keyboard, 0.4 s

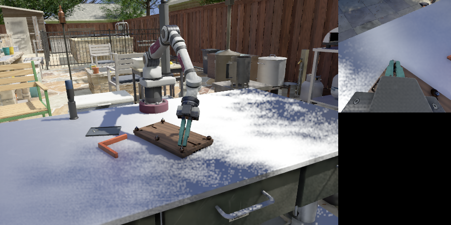R 36 388 829, -22 75 -62, -95 -3 30, 6. Camera 444, -1 31 95, 100 3 0

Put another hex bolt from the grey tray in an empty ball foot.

> f1 x6
